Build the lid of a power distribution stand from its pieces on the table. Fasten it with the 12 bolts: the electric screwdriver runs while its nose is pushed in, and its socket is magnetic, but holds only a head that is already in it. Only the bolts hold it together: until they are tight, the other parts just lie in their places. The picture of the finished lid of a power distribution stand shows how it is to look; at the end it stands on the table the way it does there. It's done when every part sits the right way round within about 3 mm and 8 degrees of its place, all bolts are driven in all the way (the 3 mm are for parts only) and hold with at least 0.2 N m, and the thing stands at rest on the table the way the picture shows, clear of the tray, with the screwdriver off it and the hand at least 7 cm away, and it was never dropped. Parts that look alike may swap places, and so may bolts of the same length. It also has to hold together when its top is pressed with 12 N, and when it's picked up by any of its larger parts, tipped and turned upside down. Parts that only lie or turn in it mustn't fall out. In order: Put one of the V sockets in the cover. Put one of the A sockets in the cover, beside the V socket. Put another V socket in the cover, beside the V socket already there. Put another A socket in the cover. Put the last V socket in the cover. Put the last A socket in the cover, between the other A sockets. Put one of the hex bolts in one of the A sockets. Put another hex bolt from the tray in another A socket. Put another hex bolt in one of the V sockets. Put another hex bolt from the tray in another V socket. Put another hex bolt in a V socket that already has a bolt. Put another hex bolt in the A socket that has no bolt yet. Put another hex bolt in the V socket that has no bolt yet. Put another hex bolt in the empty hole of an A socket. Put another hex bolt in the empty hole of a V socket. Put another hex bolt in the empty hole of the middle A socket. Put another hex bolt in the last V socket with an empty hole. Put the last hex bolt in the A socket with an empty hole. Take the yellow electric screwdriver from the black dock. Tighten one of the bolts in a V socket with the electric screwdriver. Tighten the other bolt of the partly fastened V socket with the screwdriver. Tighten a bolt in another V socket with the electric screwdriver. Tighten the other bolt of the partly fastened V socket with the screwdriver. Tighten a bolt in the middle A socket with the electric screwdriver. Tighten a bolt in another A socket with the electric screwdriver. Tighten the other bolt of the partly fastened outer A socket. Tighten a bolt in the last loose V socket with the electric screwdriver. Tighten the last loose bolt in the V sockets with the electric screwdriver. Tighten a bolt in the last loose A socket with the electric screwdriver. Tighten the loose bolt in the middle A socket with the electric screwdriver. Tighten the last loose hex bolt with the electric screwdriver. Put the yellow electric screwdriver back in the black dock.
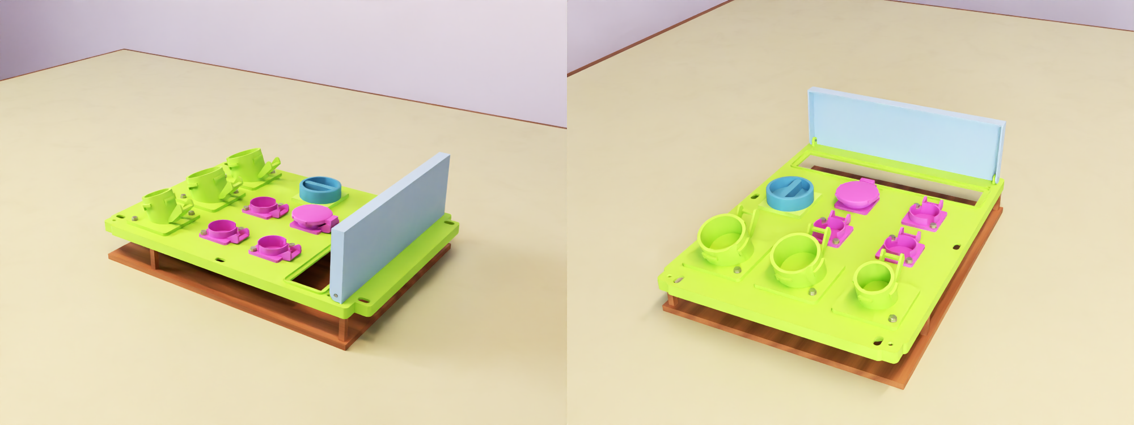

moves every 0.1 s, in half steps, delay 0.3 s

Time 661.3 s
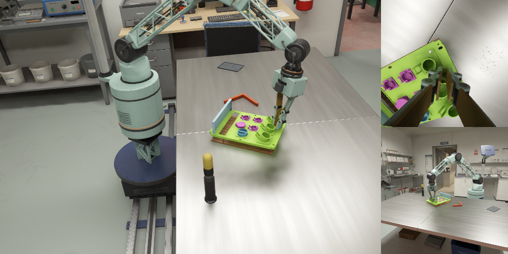C535 R581722560480598494545504411010e512577620

hold
hold
hold
hold
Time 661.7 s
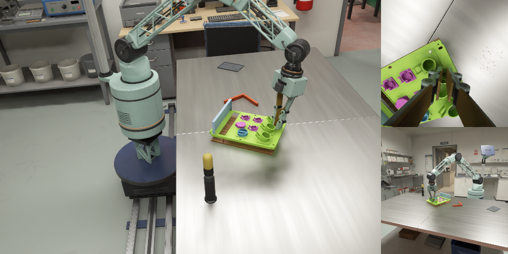C535 R581722560480598494545504411010e512577620

hold
hold
hold
hold
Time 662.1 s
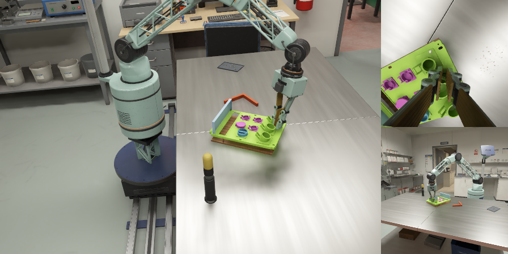C535 R581722560480598494545503411010e512577620

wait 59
R503498501
R503494501
R505488502
R509480500
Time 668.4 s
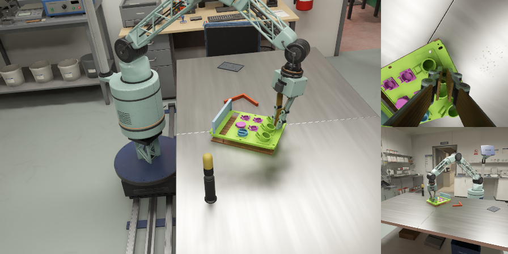C535 R581722560480598494545504411010e512577620

R513472503500498500504
R513466507500496500500
R506462530503490501500
R492462564507480505500
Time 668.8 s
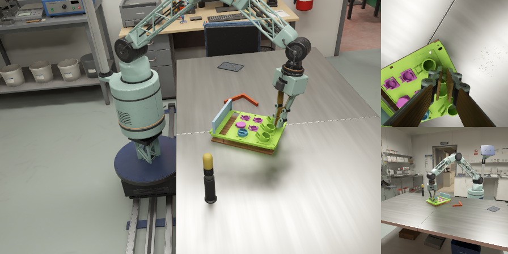C535 R582720561480598494545503411010e512576620

R478466591510472511497
R471476599512470512500
R467488599514470515500
R466492597517468516500
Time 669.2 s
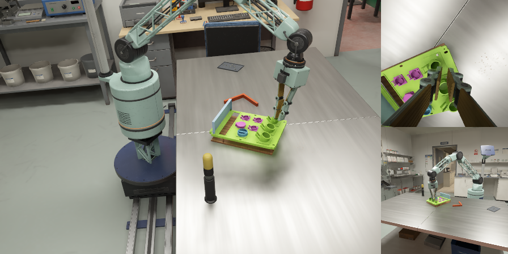C535 R583712567479598494552506415014e511572625

R468496594519468515500
R468496589519468515500
R470500588519468515500
R473500585519468515500
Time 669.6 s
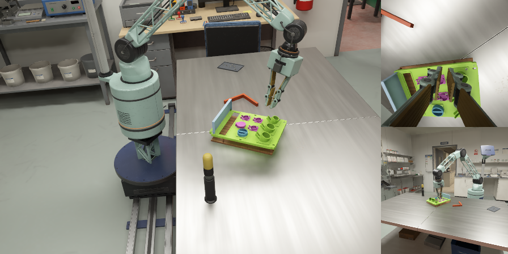C535 R576709588473596496569517430014e510564635

R475500580519468515500
R477502580521468514500
R478502582521470514500
R477502580521470514500
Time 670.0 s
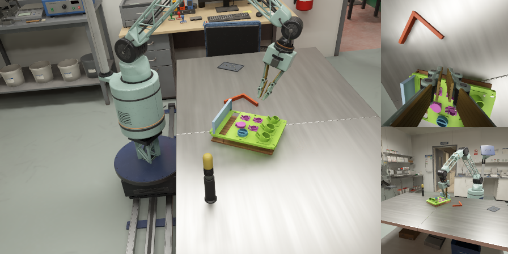C535 R570708606465594499581530450011e511561644

R477502580521468514500
R478504578521468514500
R479502580521470514500
R478502578521470512500
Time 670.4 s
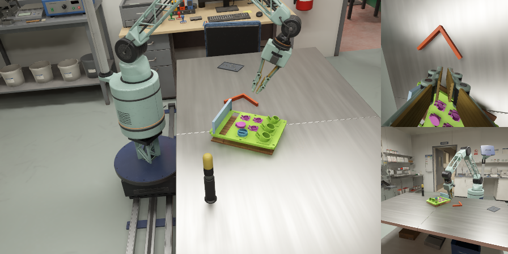C535 R565708622457590502587542475011e514560651

R478500578521470512500
R480500577522470513500
R484502575522470513500
R483502573522470513500
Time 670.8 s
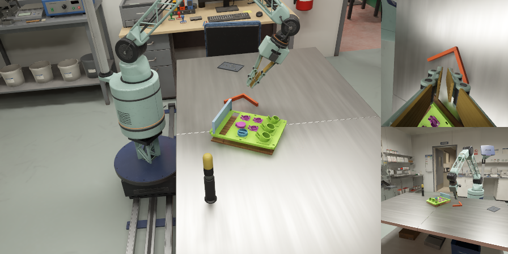C535 R560708638449586502586551501011e517561660

R482502572522470513500
R482504572521470514500
R484504571521470514500
R485504572522470513500
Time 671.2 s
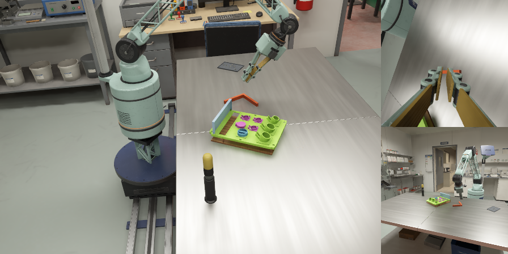C535 R556707654442581502578555528011e521562668

R485504572522472513500
R485506572522472513500
R485506574522472513500
R486504576522472513500
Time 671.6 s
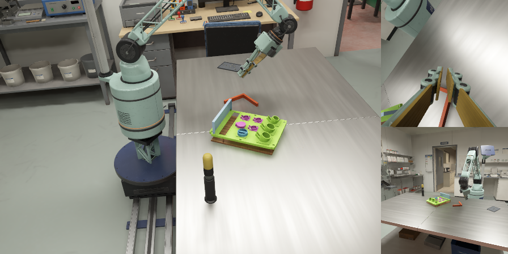C535 R553708668435576499564556552011e525565678

R488504580521472512500
R490508579521472512500
R491508580522472513500
R491506580522472513500
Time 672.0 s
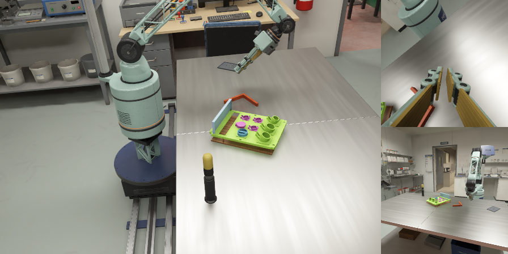C535 R550709683429570495545551573011e529568690

R491506580522472513500
R491508580522472513500
R493512584521472514500
R493510589520472513500
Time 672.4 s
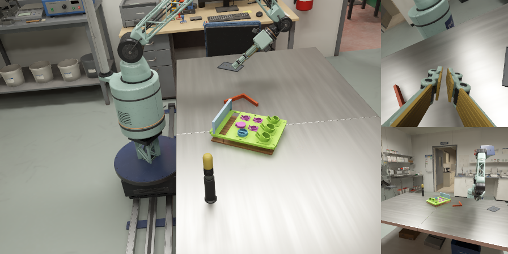C535 R548710700425565489524542588011e532573704

R496512591521474512500
R495512589521474512500
R497516593521474512500
R499522597521472512500
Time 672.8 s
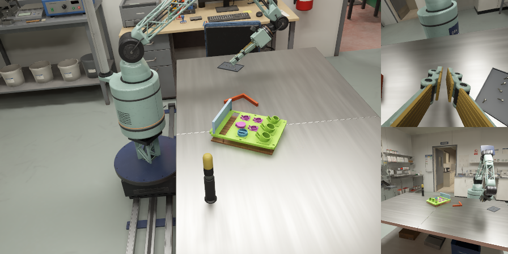C535 R547712717422560481500530595011e535579719

R502532593519474511500
R502538589517476512500
R503546570514482511500
R503550541510492506500
